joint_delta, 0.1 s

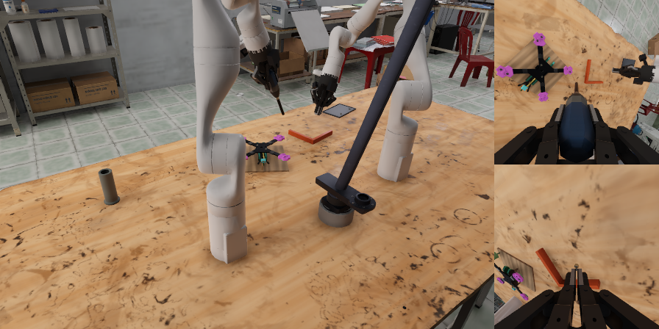R joints -39 47 -28 93 -2 58 3, 487 -379 845, -13 43 -89, -27 -88 -39, 2. L joints 37 10 -1 103 -23 47 -42, 377 -34 1064, 11 -45 -89, 27 -84 46, 34. Camera -542 664 1433, 72 -47 -52, -55 -84 0

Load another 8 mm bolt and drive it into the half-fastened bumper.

R471519442515517493628498 L500499500499500501500490
